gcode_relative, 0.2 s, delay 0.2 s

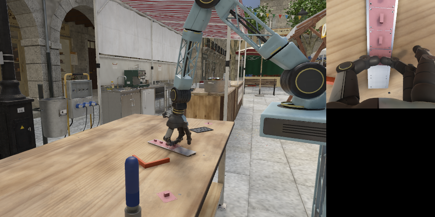R 622 7 792, 17 -9 -98, -25 -97 4, 0, tips 0 -14 159, 30 95 176, 0 9 160, -30 94 176. Base. Camera 82 1012 1177, 51 -84 -16, -86 -52 0

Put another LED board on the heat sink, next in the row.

G91 G1 X0.2 Y-0.5 Z-1.3 A0.4 B-0.2 C0.0 S0.0
